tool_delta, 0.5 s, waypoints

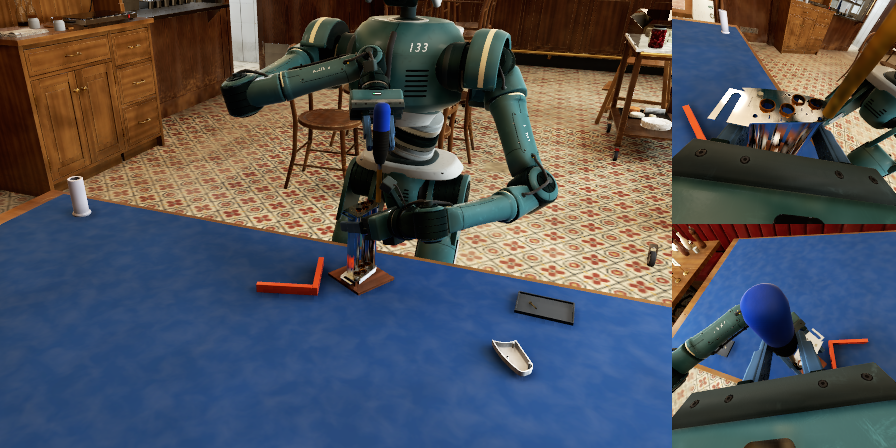R 96 362 1107, 7 63 -77, -100 1 -9, 34. L 61 533 1094, -59 34 73, 78 0 62, 75. Base. Camera 670, 1 44 90, 100 -1 0

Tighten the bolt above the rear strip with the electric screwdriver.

R498501499499499500466 L500500500500500500497 B500500500
